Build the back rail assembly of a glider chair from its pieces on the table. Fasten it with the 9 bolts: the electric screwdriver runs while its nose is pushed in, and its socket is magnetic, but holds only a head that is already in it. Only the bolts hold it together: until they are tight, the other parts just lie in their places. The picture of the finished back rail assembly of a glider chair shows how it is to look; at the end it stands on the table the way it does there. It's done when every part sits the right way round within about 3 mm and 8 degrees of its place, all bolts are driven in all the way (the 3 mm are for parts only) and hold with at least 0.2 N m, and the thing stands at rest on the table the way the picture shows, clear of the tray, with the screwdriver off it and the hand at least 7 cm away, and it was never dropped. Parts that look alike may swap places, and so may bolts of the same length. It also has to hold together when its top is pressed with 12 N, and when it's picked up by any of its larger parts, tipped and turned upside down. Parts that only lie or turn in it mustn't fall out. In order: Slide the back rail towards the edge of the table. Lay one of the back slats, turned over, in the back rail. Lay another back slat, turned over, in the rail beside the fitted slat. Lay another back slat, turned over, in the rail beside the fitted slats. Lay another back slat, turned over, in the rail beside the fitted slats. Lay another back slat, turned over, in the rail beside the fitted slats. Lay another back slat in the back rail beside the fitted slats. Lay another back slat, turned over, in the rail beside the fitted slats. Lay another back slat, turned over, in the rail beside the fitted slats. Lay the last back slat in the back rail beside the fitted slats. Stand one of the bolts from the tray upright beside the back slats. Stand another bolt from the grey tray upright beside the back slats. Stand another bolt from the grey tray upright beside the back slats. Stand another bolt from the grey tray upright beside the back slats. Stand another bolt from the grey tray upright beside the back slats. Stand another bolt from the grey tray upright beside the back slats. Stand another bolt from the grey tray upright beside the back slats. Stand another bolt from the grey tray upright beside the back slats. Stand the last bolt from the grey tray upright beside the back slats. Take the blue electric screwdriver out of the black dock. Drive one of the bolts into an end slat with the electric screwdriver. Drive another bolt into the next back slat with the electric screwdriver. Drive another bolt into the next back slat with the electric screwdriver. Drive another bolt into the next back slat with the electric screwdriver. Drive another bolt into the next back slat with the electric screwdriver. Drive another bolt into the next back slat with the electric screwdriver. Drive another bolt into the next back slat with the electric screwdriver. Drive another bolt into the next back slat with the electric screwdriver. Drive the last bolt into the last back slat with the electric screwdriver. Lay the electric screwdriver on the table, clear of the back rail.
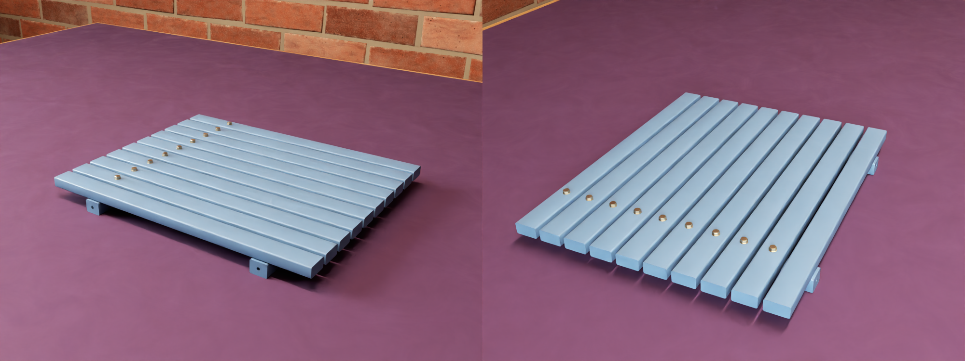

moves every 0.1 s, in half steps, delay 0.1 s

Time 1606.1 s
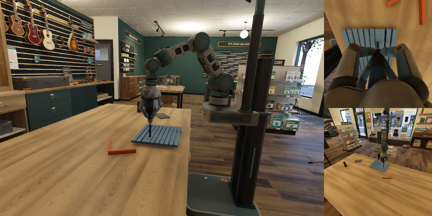C512 R486557479499600500444500583025t500477655i522500656m500521655r478500656e549459496

Rt501514493i472501483m504476486r526501485
R501508502t501514493i472501483m504476486r526501485
Rt501514493i472501483m504476486r526501485
Rt501514493i472501483m504476486r526501485
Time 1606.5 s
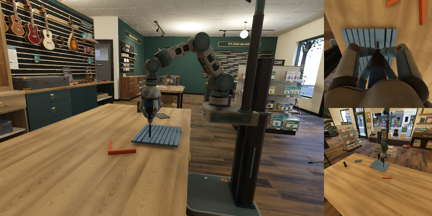C512 R486557479499600500444500583025t500477655i522500656m500521655r478500656e549459496

R500506500t501514493i472501483m504476485r526501485
Rt501514493i472501483m504476486r526501485
Rt501514493i472501483m504476486r526501485
R502508499t501514493i472501483m504476486r526501485
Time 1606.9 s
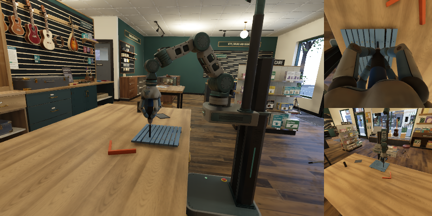C512 R486557479499600500444500583025t500477655i521500656m500521655r478500656e548459496

Rt501514493i472501483m504476486r526501485
Ri472501483m504476486r526501485
Ri472501483m504476486r526501485
R501508502i472501483m504476486r526501485
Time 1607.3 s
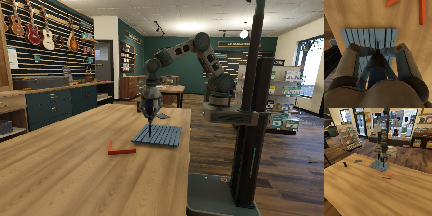C512 R487558479499600500444499583025t500477655i522500656m500521655r478500656e549459496

Ri472501483m504476486r526501485
Rt501514493i472501483m504476485r526501485
Rt501514493i472501483m504476485r526501485
Rt501514493i472501483m504476486r526501485
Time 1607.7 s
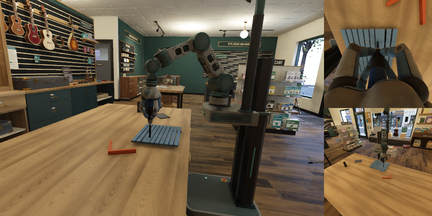C512 R487558479499600500444499583025t500477655i522500656m500521655r478500656e549459496

Rt501514493i472501483m504476486r526501485
R500508500t501514493i472501483m504476486r526501485
Rt501514493i472501483m504476486r526501485
Rt501514494i472501483m504476486r526501485
